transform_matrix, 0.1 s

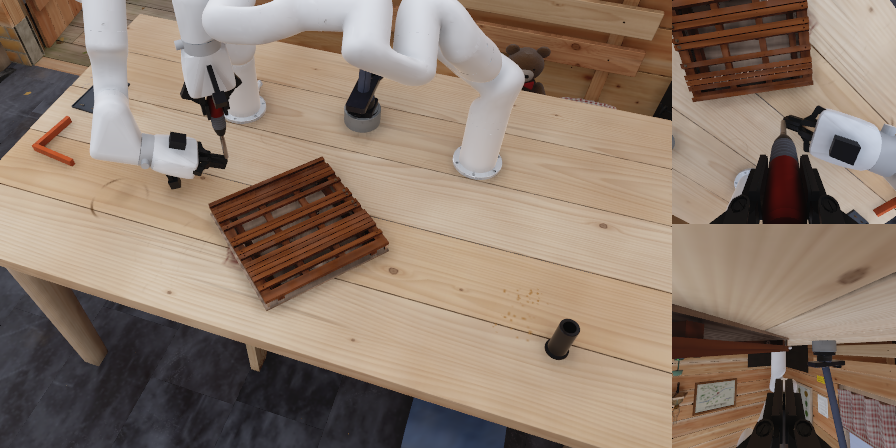R 342 -263 87, -44 81 -38, -88 -48 0, 2. L 329 -242 255, 2 2 -100, 66 -75 0, 32. Camera 1209 348 1122, -59 -21 -78, -32 95 -1
right matrix: 0.182 -0.879 -0.441 0.342 -0.336 -0.478 0.812 -0.263 -0.924 0.000 -0.382 0.087; gripper: 0.002
left matrix: 0.754 0.656 0.025 0.329 0.656 -0.755 0.016 -0.242 0.029 0.004 -1.000 0.255; gripper: 0.032

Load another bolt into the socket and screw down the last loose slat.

right matrix: 0.181 -0.879 -0.442 0.342 -0.334 -0.478 0.812 -0.263 -0.925 0.000 -0.380 0.087; gripper: 0.016
left matrix: 0.754 0.656 0.025 0.330 0.656 -0.755 0.015 -0.242 0.029 0.005 -1.000 0.255; gripper: 0.000
